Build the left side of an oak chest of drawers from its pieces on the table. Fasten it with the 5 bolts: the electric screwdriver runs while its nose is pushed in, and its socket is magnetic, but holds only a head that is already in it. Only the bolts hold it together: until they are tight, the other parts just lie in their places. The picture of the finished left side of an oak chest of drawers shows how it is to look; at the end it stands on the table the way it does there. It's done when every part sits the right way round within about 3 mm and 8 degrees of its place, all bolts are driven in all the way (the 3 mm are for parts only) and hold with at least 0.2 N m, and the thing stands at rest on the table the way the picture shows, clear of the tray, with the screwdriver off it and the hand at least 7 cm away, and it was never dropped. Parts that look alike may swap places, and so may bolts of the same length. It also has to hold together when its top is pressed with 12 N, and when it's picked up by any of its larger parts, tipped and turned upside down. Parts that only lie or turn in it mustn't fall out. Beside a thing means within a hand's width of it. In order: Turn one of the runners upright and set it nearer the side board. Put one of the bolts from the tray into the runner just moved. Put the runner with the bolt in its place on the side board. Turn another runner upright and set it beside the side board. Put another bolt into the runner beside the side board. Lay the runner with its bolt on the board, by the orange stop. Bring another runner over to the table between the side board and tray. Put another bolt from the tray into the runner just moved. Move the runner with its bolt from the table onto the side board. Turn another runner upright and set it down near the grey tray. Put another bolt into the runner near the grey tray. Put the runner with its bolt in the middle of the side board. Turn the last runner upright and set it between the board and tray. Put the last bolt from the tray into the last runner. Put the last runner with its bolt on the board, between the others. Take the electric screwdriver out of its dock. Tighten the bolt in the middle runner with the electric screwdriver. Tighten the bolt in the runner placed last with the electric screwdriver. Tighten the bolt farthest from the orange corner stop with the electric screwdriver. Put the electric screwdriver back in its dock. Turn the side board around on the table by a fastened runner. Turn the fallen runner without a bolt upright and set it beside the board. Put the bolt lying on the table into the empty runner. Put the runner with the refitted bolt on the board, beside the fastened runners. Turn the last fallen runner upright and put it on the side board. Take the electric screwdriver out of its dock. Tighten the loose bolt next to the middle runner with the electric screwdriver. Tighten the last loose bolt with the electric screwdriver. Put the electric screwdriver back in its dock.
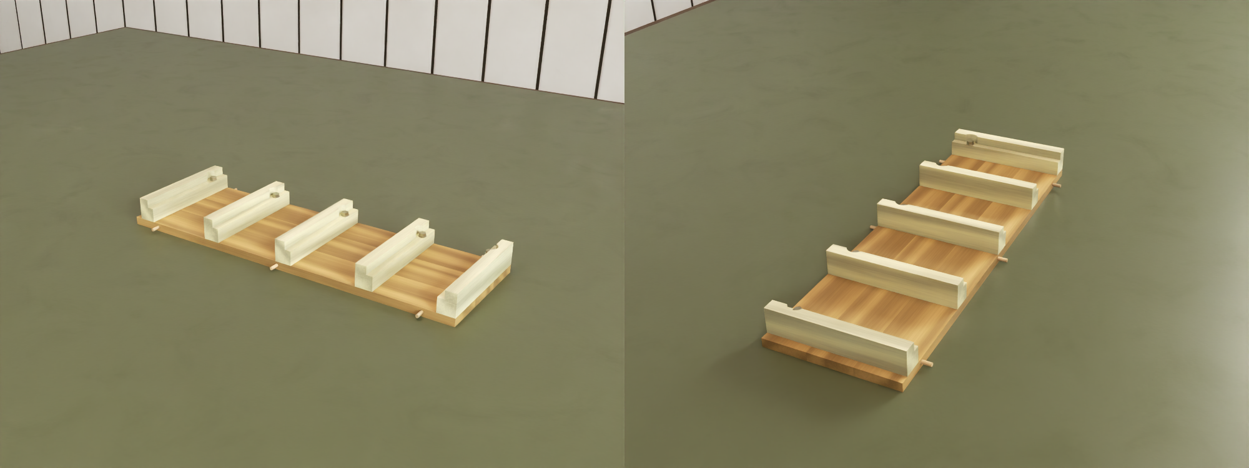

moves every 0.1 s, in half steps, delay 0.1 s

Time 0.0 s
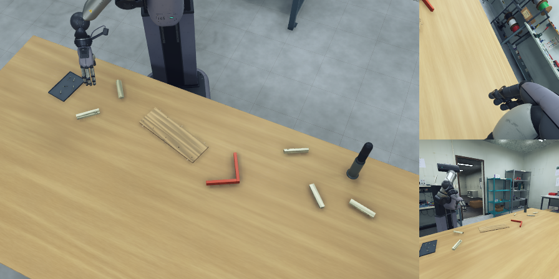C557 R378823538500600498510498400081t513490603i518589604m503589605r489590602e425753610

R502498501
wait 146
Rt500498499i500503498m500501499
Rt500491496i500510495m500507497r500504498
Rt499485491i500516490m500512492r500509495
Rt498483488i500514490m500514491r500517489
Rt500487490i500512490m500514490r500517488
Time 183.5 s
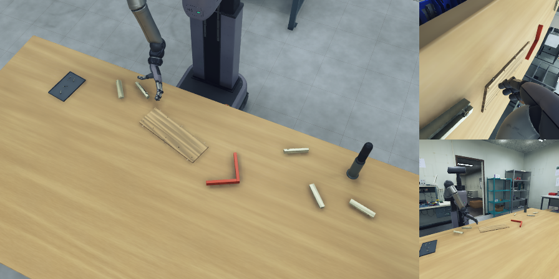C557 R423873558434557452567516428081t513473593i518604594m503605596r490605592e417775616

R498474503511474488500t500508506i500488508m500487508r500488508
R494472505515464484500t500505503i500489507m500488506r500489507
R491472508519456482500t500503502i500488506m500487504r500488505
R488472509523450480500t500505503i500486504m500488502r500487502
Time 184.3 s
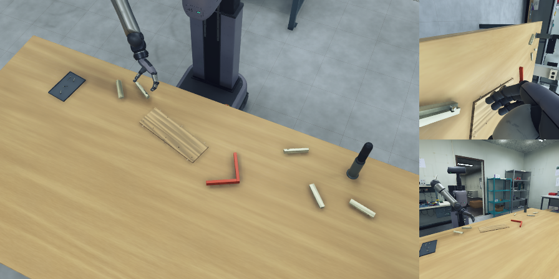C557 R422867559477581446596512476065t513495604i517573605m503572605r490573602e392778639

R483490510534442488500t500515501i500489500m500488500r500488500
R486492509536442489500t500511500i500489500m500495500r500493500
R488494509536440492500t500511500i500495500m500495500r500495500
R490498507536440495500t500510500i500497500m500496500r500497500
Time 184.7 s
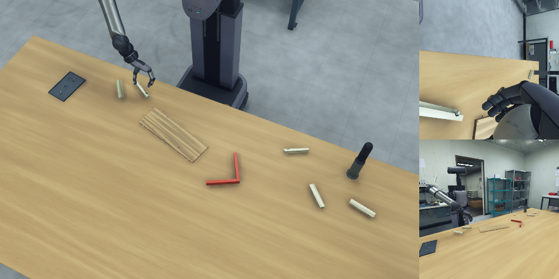C557 R420866560495590456599509506043t513508605i517562605m503564605r490564602e386788640

R492500507537440498500t500502500m500499500
R494502505538442503500t500507499i500493499m500496499
R495506506536444505500t501518496i500489497m500494498r500499500
R496508505534446508500t502528493i500484496m500491498
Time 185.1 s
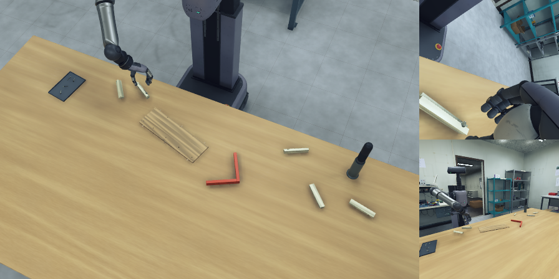C557 R419867562506597476592504540027t513518604i517556604m503559605r490562602e391793629

R499510504531450508500t500500501i500505501m500502501
R499512504527456510500
R500514503522464511500
R500514503517470510500
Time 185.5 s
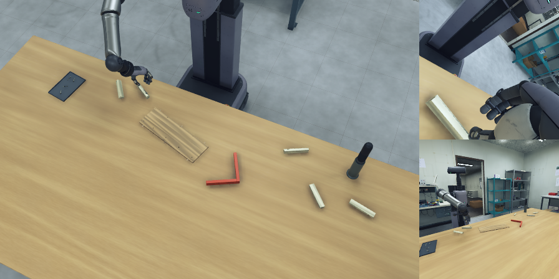C557 R419870563506600493578500562028t513520605i517560605m503561605r490562602e399797618

R502514501514476508500
R502512501510482507500
hold
hold
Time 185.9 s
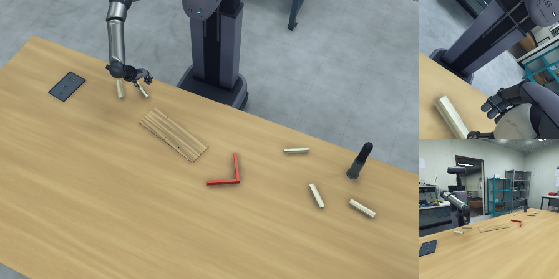C557 R419873564502600500570499571030t513518605i517561605m503561605r490562602e403799614

hold
hold
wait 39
R503508500
R503522500
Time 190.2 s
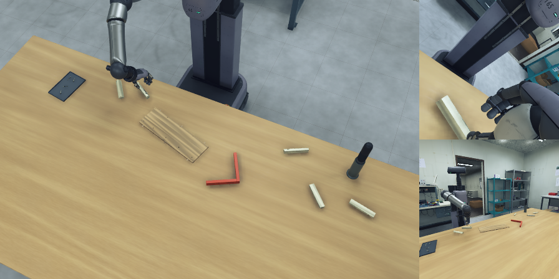C557 R419873564502600500570499571030t513518605i517561605m503561605r490562602e404800614

R503538500
R503548502
R503546502500498500500
R503540502
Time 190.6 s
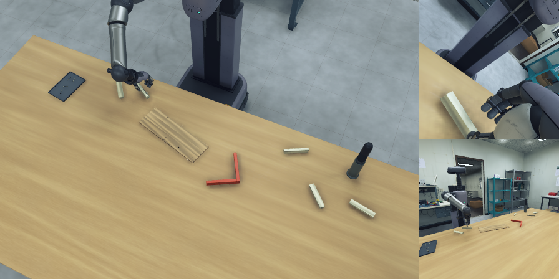C557 R419879564502600500570499571030t513518605i517561605m503561605r490562602e404804612

R502526501
R502514501500500500500
hold
Rt500502500i500499500m500499500r500499500
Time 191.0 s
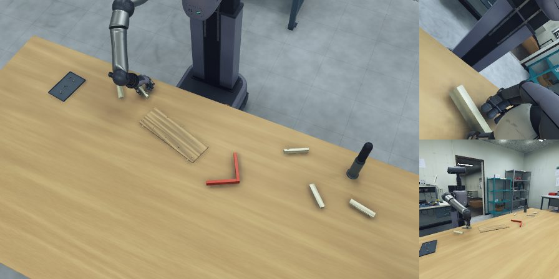C557 R419883564502600501569498572030t513518605i517561605m503561605r490562602e405806612

Rt500507500i500495500m500495500r500495500
hold
Rt500506500i500495500m500494500r500495500
Rt500505500i500495500m500494500r500495500
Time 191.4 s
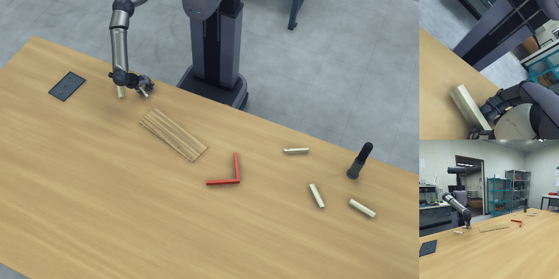C557 R419883564502600501570498572020t513524605i517557605m503557606r490557602e405806612

Rt500505500i500495500m500494500r500495500
Rt499505500i500494500m500494500r500495500
Rt499501500i500499500m500494500r500495500
Rt500503499i500497499m500499499r500494500
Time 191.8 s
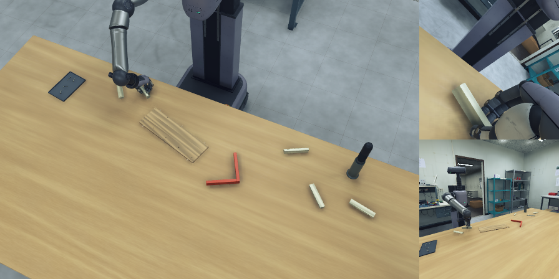C557 R419883564502600501570498572012t513527605i518553606m503550606r490551602e405806612

Rt500508497i500495498m500499498r500494500
Rt501513496i500493498m500498498
Rt501515495i500493498m500497499r500498499
Rr500497499
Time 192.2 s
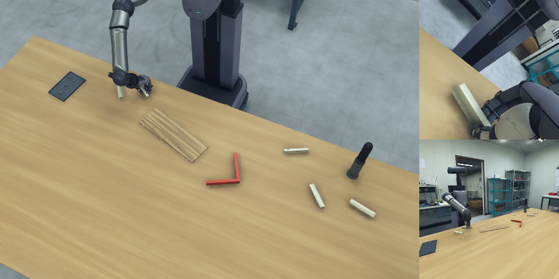C557 R419883564502600501570498572011t513527605i518552606m503550605r490547603e405806612

hold
Rt500513496i499492498
hold
hold
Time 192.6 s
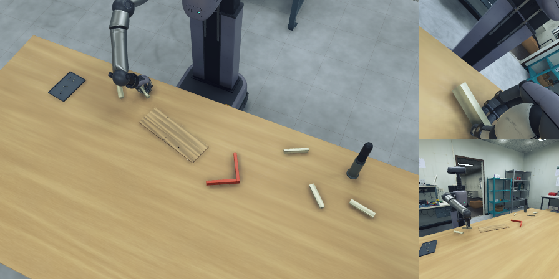C557 R419883564502600501570498572010t513528605i517552606m503550605r489547603e405806612

hold
Rr501497499
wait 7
R502492501
R502484501
R501470498500502500500i500492497r500497498
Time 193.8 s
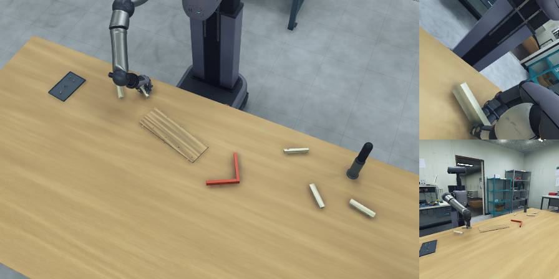C557 R419883564502600501569498572010t513528605i517552606m503550605r490546603e405806612

R502458497500504500500
R504452491500514500500
R508452483500526500500r500498499
R509456472500538500500
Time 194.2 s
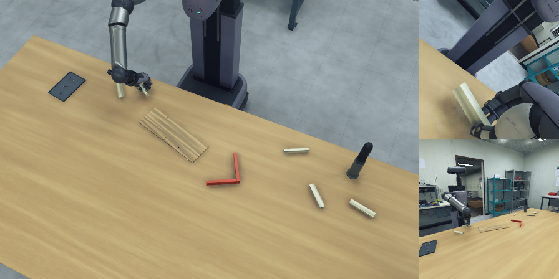C557 R419877563502600500573498569010t513528605i517552606m503550605r489546602e404802613

R509464464500544500500
R510470457500548500500t499513496
R511476456500548500500
R510480453500548500500
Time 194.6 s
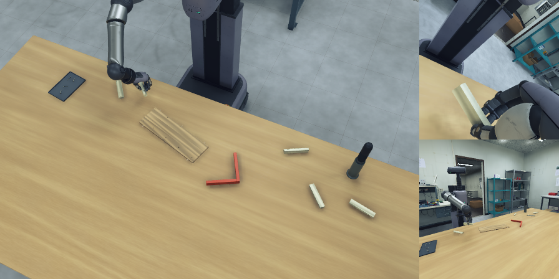C557 R420871557502600500587498549010t513528605i517552605m503550605r489546602e405801612

R510484453500548500500
R512488451500548500500
R513490452500548500500
R513492452499548502500
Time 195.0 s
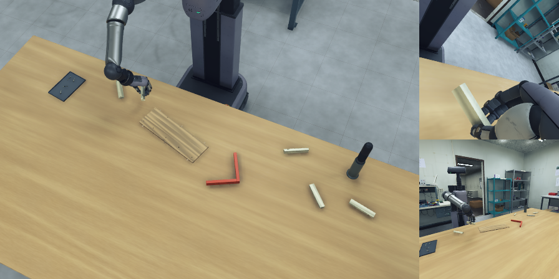C557 R421869549502600500597498524010t513528605i517552605m503550605r489546602e406802611

R513492452499548502500
R512494451499548502500
R513494450500548500500
R512498451500548500500
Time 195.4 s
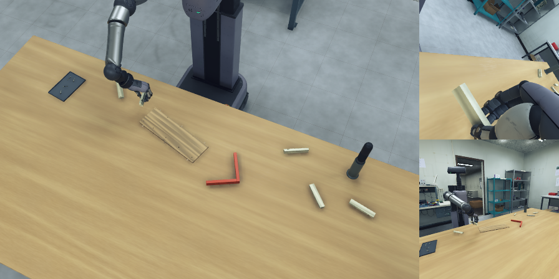C557 R422868541501600500600499497010t513528605i517552605m503550605r489546602e408803610

R512500454497548500500
R511502458499544502500
R512502461499542502500
R511504466500538500500
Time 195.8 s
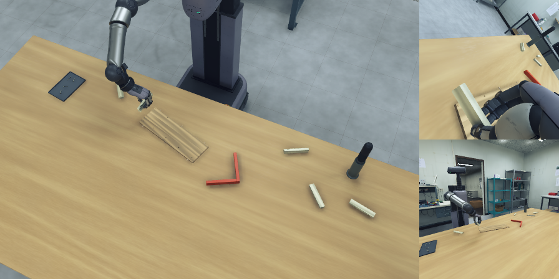C557 R424868533501600499596499471010t513528605i517552605m503550605r489546602e410803609

R509508472500534500500
R507510480500528500500
R506512489499522502500
R504508495497514500500
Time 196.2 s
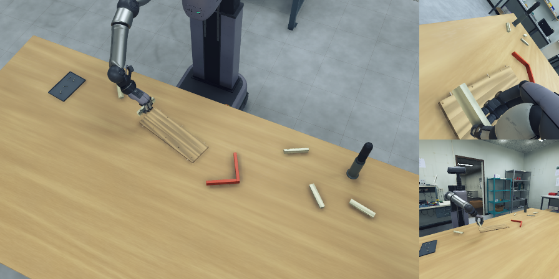C557 R424870529501600500589499454010t513528605i517552605m503550605r489546602e411803608

hold
hold
R500498500500502500500
R502498501r501497499
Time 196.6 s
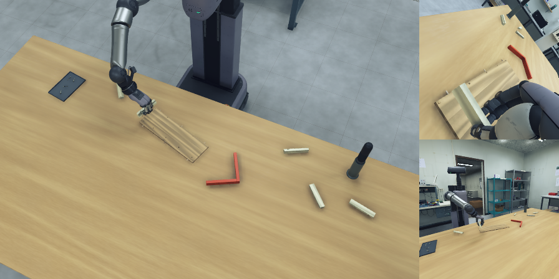C557 R424871528501600499586498450010t513528605i517552605m503550605r489546602e410802609

hold
Ri500493498
hold
hold
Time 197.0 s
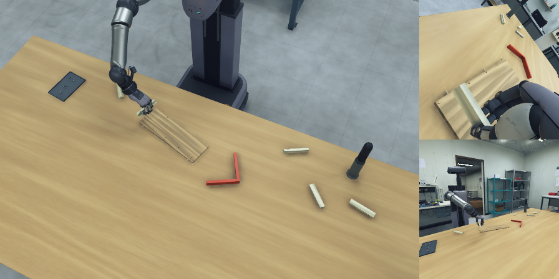C557 R424871528501600499586499449010t513528605i517552606m503550605r490546602e410802609

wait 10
Rm500498499
R502504501
R502516501500498500500
R502528501499496502500
